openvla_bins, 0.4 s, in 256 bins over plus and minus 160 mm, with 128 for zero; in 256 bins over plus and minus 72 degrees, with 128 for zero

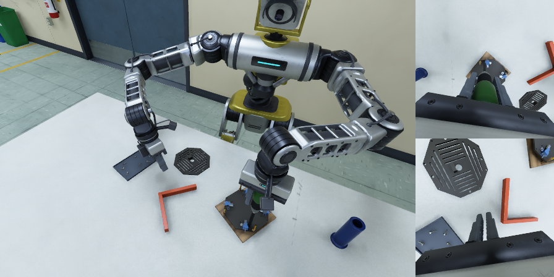R -155 97 757, 25 80 54, 52 36 -78, 8. L 129 169 563, -5 74 67, -87 -36 33, 36. Base. Camera 658, 4 -73 -68

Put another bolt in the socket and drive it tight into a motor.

80 113 143 131 101 129 21 128 128 128 128 128 128 61 128 128 128
